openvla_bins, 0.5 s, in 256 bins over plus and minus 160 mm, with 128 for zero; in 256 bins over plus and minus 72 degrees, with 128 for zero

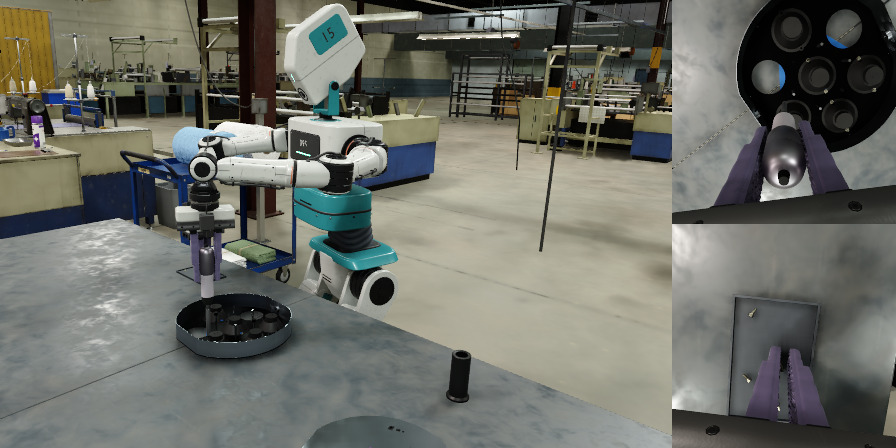R -438 145 1790, -9 94 33, 73 -16 67, 9. L -306 122 1286, -3 97 26, 95 -5 32, 36. Base. Camera 1409, 3 -96 -27

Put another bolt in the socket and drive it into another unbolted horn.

128 131 129 128 128 128 19 128 133 131 128 128 128 1 128 128 128
